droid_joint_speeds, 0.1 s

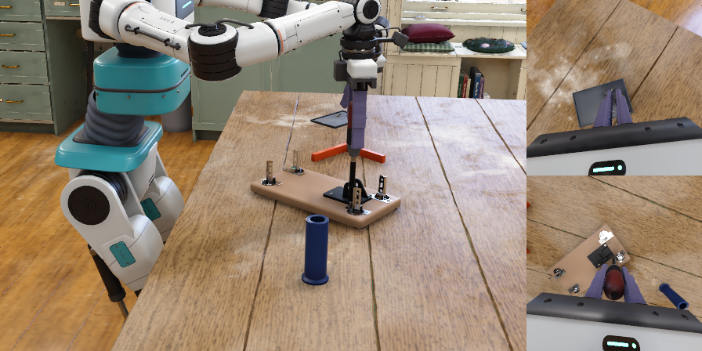R joints 80 43 -70 82 -100 101 27, 541 -280 172, 3 -1 -100, 17 -99 1, 33. L joints 74 31 -80 40 -116 100 -41, 537 446 47, -28 32 -91, 75 66 0, 9. Torso joints 341. Base. Camera 485 -1640 619, -9 93 -36, 100 10 1

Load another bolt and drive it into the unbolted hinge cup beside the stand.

[0.00, 0.04, 0.01, 0.08, 0.02, 0.02, 0.04, 1.00, 0.00, 0.01, 0.00, 0.01, 0.00, 0.00, 0.01, 0.93, 0.000, 0.000, 0.000, 0.00]
